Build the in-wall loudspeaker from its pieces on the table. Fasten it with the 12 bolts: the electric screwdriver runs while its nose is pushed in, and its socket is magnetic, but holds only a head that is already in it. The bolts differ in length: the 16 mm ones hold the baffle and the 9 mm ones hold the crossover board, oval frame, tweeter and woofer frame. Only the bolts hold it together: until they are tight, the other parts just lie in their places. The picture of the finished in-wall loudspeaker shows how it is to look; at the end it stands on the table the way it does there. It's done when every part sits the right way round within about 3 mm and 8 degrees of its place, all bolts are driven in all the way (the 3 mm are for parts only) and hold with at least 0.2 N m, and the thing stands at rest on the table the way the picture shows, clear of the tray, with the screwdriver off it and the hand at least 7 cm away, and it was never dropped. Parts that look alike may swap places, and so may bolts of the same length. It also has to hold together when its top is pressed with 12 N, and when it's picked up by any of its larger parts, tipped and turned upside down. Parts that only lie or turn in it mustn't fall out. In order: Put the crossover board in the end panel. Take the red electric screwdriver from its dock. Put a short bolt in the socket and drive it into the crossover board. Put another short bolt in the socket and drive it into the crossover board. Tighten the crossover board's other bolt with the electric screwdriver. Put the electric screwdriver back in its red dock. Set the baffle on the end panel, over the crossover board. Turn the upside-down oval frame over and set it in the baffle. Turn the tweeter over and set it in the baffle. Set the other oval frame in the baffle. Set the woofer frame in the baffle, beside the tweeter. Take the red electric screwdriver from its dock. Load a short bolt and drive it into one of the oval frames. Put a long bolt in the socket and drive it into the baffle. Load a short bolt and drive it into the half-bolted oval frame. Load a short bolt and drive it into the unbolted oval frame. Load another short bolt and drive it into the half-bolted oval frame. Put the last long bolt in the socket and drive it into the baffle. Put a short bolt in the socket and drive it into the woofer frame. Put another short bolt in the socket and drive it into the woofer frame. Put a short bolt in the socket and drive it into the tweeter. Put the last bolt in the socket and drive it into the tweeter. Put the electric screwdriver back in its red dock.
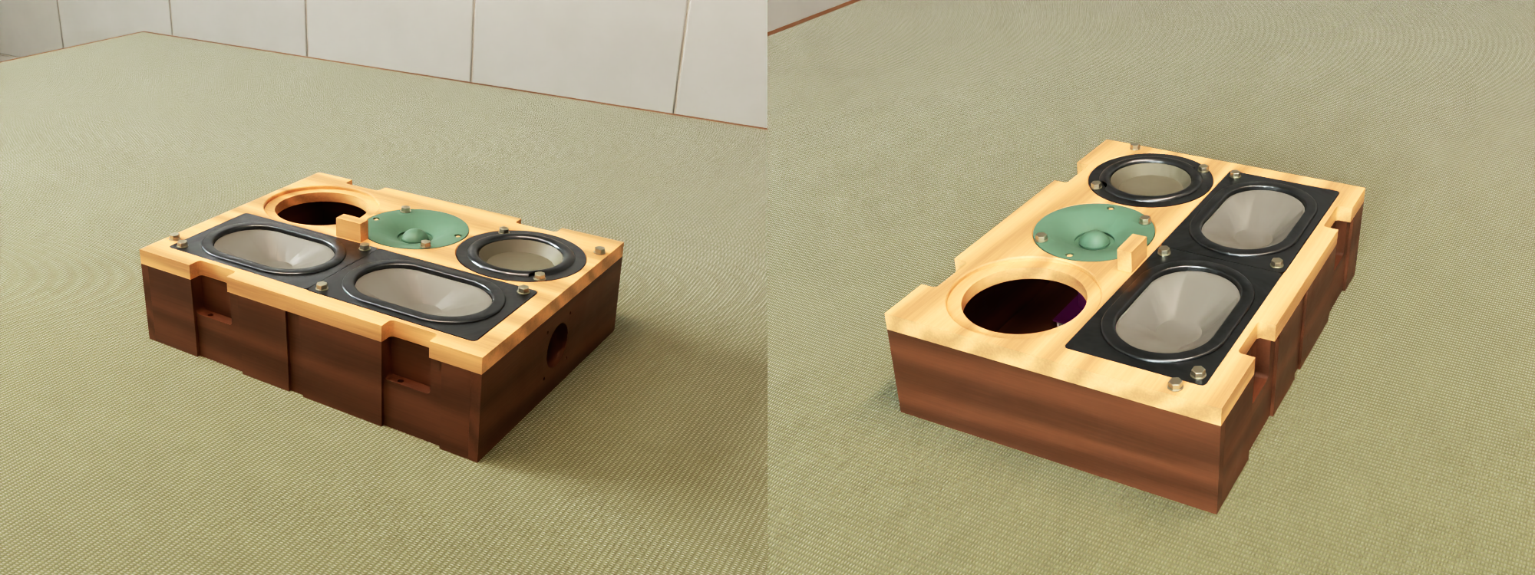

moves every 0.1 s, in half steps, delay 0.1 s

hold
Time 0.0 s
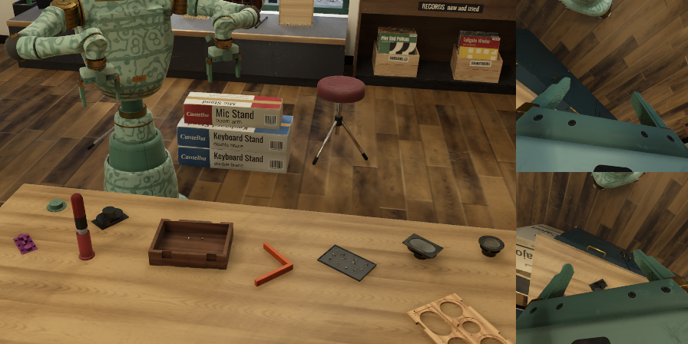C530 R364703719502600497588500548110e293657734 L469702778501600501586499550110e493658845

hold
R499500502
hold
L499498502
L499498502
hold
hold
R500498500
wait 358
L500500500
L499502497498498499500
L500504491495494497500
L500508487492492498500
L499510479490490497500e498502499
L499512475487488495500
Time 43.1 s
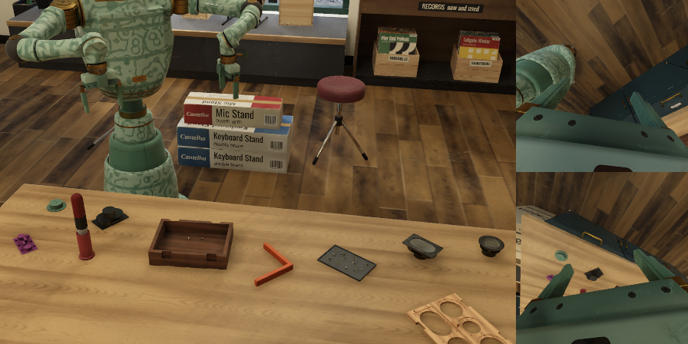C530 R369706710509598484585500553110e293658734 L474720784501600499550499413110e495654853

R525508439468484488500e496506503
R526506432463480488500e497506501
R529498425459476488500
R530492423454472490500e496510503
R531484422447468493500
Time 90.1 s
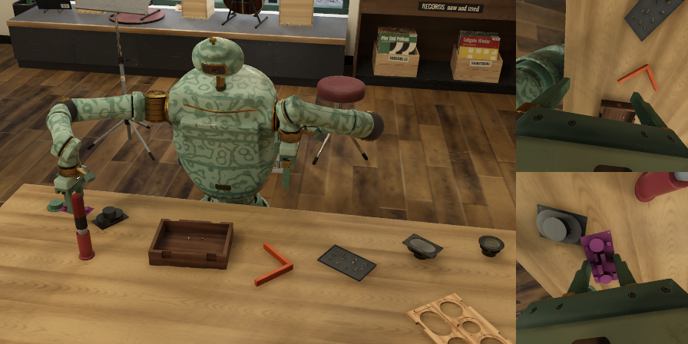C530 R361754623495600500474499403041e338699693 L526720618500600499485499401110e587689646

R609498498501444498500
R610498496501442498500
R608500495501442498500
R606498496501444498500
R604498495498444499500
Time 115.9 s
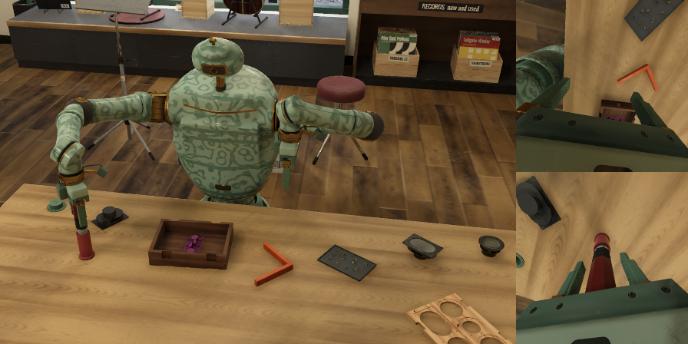C530 R373740589497600498555500416064e361686661 L526720618500600499485499401110e587689646

hold
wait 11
R500502500499498502460
R500502500499498502460
R499502502500500500460
R499502502500500500469
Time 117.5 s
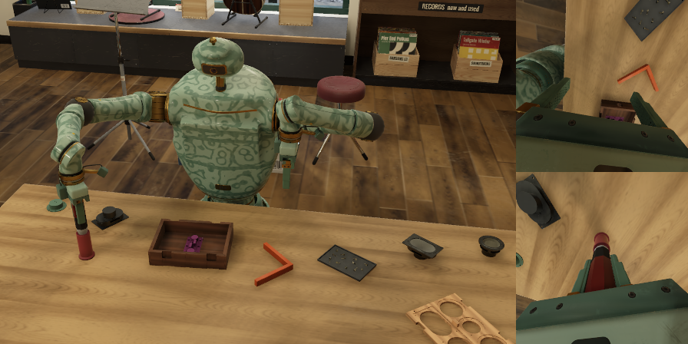C530 R373740589497600498555500417032e360686662 L526720618500600499485499401110e587689646

R499498502
R501486503
R501464503
R501432503
R501408503
R502398501
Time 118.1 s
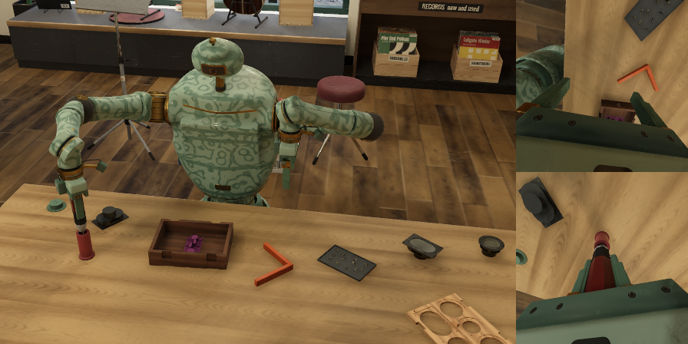C530 R373734589497600498555500417032e362683662 L525720617500600499485499401110e587689646

R500404500
R500426500
R502450501
R502474501
hold
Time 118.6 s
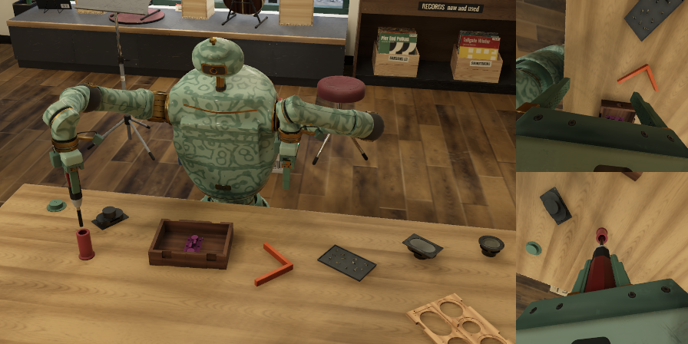C530 R373714589497600498555500417032e369673661 L526720617500600499485499401110e587689646

hold
hold
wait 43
B500501500
B500509500
R501496503 B501522500
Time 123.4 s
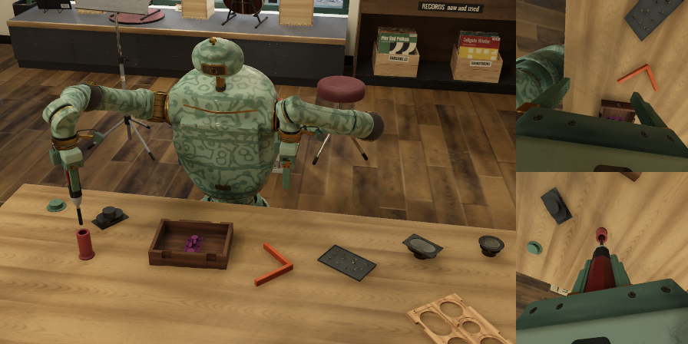C530 R373713588497600498555500417032e369672661 L526720617500600499485499401110e588689646

B502536501
B502548502
B502556501
B502559501
B502557501
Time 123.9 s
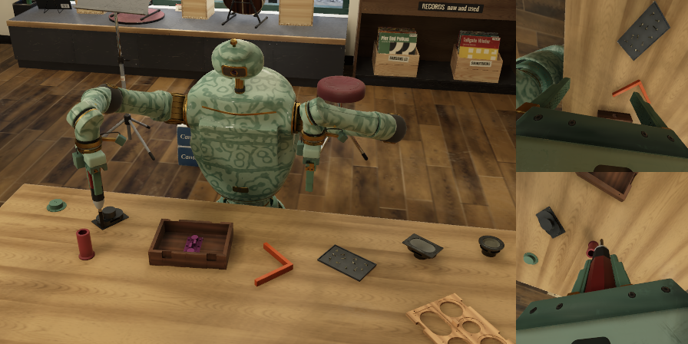C530 R396713584497600498556500417032e395672655 L548720613500600499485499401110e613689641

B502551501
B502541501
B501527501
B500513500
hold
